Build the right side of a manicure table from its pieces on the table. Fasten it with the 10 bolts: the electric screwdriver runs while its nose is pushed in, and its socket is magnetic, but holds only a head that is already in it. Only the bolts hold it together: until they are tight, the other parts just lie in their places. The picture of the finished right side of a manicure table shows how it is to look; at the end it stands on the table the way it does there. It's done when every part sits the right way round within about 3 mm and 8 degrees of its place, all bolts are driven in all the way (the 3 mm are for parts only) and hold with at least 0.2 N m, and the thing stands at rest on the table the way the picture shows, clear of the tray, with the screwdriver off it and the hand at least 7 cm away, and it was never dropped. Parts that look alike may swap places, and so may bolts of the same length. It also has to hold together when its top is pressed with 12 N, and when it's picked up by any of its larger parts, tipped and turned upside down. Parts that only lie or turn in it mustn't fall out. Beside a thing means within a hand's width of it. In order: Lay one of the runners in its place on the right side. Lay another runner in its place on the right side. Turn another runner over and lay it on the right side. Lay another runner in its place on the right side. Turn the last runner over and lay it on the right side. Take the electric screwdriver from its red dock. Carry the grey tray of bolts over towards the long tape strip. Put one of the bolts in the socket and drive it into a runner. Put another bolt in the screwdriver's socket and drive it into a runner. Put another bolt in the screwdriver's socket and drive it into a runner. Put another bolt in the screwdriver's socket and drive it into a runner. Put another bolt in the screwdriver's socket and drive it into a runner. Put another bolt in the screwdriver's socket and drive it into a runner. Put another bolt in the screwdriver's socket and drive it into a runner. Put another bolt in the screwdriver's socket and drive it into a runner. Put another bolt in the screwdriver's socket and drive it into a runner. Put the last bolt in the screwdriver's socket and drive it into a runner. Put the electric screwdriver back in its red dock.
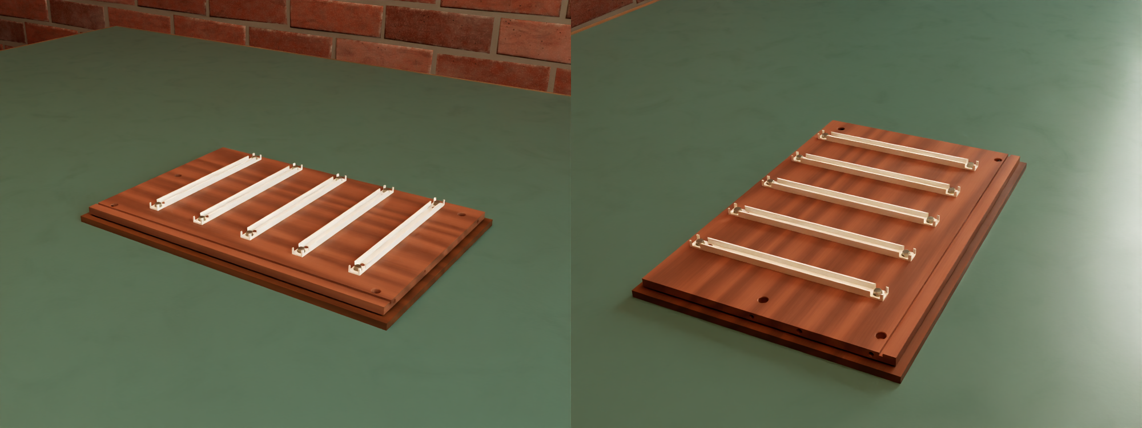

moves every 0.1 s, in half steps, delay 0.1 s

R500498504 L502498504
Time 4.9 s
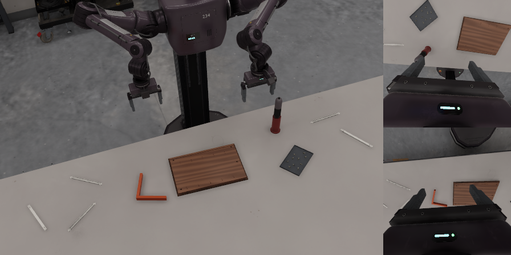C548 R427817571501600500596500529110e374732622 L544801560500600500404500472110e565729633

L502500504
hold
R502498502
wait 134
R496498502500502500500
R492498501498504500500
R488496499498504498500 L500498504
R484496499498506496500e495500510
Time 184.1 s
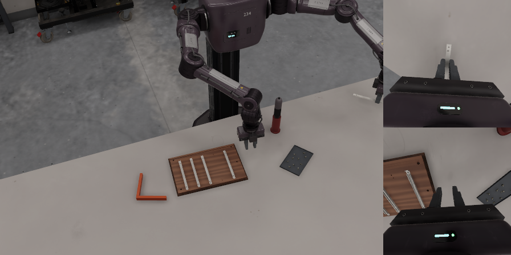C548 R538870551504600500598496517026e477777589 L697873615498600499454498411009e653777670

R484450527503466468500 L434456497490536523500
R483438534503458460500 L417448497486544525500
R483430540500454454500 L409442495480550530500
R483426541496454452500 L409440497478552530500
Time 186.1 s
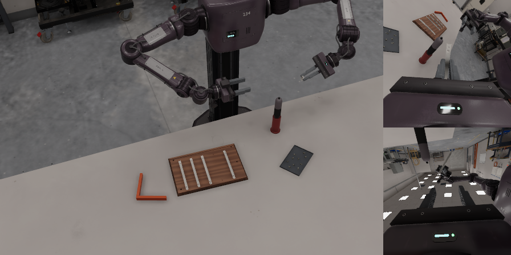C548 R537818598596501527473499596056e411784624 L597822608412540475456447572009e657776706

R500498504500500498500 L399470490459510515500e502498480
L397472490459508515500
L397476488459508513500
L399476488459506513500e502506446
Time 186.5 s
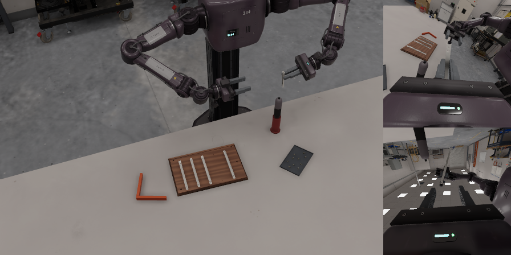C548 R538817599596499527473501596056e411783624 L574816606406521473467469589009e657776702

Re500506500 L407474490459504513500
L419478493463502513500e497508442
Re500508500 L433482493471500510500
L455486496481498508500e497504458
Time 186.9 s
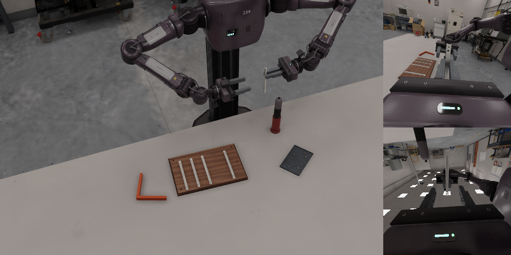C548 R538817598596499527473501596056e411783624 L555810603404504473473494596009e657779690

L474492500488498505500
L488492501
hold
hold
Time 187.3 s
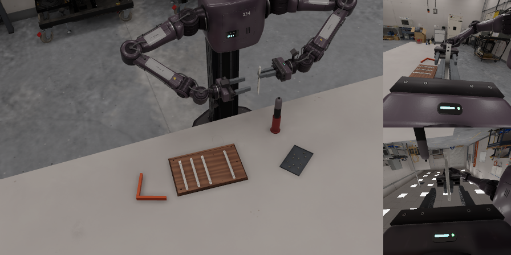C548 R538817599596499527473500596056e411785624 L550809603404500472472500596009e657779685

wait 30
R500498502500500500468
R504500504
R510500505
R521500508
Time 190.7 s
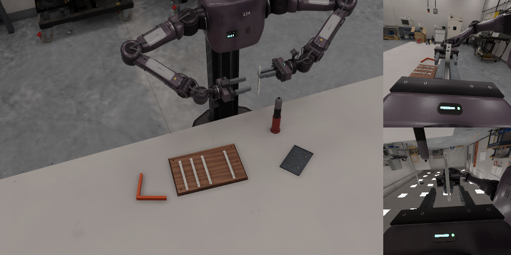C548 R538818599596499527473500596056e411785624 L550809603404500472472500596009e656779685

R533500511
R539502515e524506470
R539502515500498500500
R531500514
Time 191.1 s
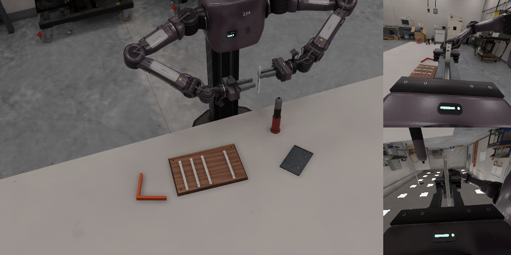C548 R546818601596499528472500596024e414786620 L550809603404500472472500596009e656779685

R523500512
R515498509
R508500505
hold
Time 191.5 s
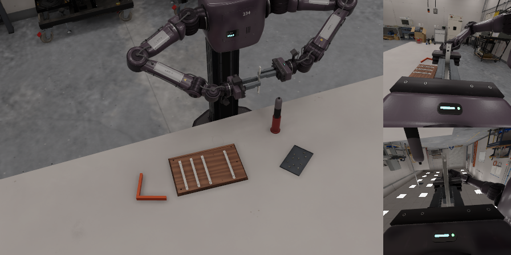C548 R551818603596499529471500596024e417788616 L550809603404500472472500596009e656779684

hold
R498498502500502500476
hold
hold
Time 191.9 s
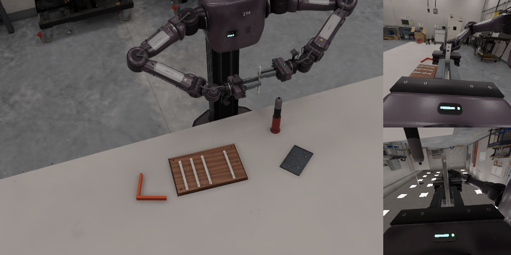C548 R551818603596499528472500596024e418788616 L550809603404500472472500596009e656779684

hold
R500500502
hold
hold
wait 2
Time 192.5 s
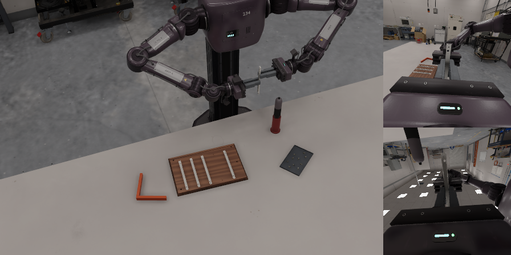C548 R551818603596499528472500596009e418788616 L550809603404500472472500596009e656779684

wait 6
L500498502498500500527
hold
hold
hold
hold
hold
